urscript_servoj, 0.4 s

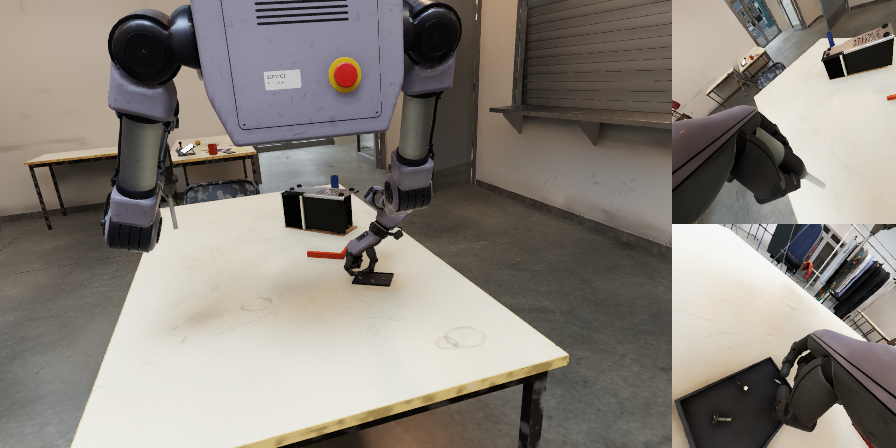R joints 19 3 58 45 -82 -100, 444 -177 8, -1 8 -100, 0 100 8, 3, tips 16 33 108, 22 59 109, 5 44 74, -11 40 66, -27 38 59. L joints 13 19 128 18 -102 12, 475 327 365, 0 0 -100, -100 0 0, 25, tips 15 -20 124, 22 -61 125, 5 -59 125, -12 -43 56, -28 -40 51. Torso joints 589. Base. Camera -713 88 591, 93 -16 -33, -20 -98 -7
servoj([0.3268, 0.0518, 1.0096, 0.7869, -1.4285, -1.7439]) # right
rq_move(247) # right
set_thumb([0.016, 0.033, 0.108]) # right
set_index([0.022, 0.059, 0.109]) # right
set_middle([0.005, 0.044, 0.074]) # right
set_ring([-0.011, 0.040, 0.066]) # right
set_little([-0.027, 0.038, 0.059]) # right
servoj([0.2210, 0.3363, 2.2393, 0.3163, -1.7867, 0.2118]) # left
rq_move(189) # left
set_thumb([0.015, -0.020, 0.124]) # left
set_index([0.022, -0.061, 0.125]) # left
set_middle([0.005, -0.059, 0.125]) # left
set_ring([-0.012, -0.043, 0.056]) # left
set_little([-0.028, -0.040, 0.051]) # left
set_torso([0.589])
set_base([0.000, 0.000, 0.0000])

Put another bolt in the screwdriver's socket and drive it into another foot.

servoj([0.3362, 0.0558, 0.9785, 0.8063, -1.4236, -1.7702]) # right
servoj([0.2236, 0.3371, 2.2394, 0.3180, -1.7896, 0.2126]) # left
rq_move(228) # left
set_thumb([0.020, -0.061, 0.108]) # left
set_index([0.020, -0.040, 0.116]) # left
set_middle([0.005, -0.041, 0.116]) # left
set_little([-0.027, -0.040, 0.051]) # left
